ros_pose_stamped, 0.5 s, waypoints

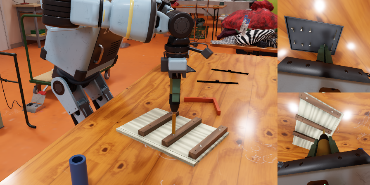R 518 -383 164, 0 0 -100, 35 -94 0, 32. L 326 380 15, 0 0 -100, 55 -83 0, 2. Base. Camera 730 -1104 471, -39 84 -37, 91 41 -2
right_pose: {position: {x: 0.5178, y: -0.3826, z: 0.1645}, orientation: {x: 0.984, y: 0.178, z: 0.001, w: 0.000}}
right_gripper: {position: 0.0320}
left_pose: {position: {x: 0.3259, y: 0.3795, z: 0.0150}, orientation: {x: -0.958, y: -0.288, z: 0.000, w: 0.000}}
left_gripper: {position: 0.0017}
base: {forward: 0.0000, left: 0.0000, turn_left: 0.000}

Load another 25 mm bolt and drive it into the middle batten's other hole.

right_pose: {position: {x: 0.5186, y: -0.3830, z: 0.1550}, orientation: {x: 0.984, y: 0.178, z: 0.002, w: -0.002}}
right_gripper: {position: 0.0000}
left_pose: {position: {x: 0.3263, y: 0.3794, z: 0.0150}, orientation: {x: -0.958, y: -0.288, z: 0.000, w: 0.001}}
left_gripper: {position: 0.0004}
base: {forward: 0.0001, left: -0.0002, turn_left: 0.000}
